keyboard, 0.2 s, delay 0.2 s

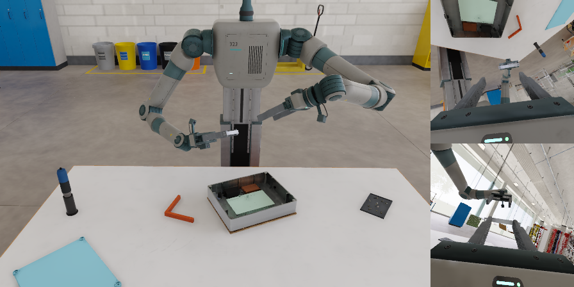R 55 559 1175, 79 -40 -47, -59 -28 -76, 59. L 199 469 1124, -70 57 43, -65 -26 -71, 96. Base. Camera 896, 0 46 89, 100 1 0

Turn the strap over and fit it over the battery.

R> d16 r7 s1 k2 l2 z4 L> a2 f1 w1
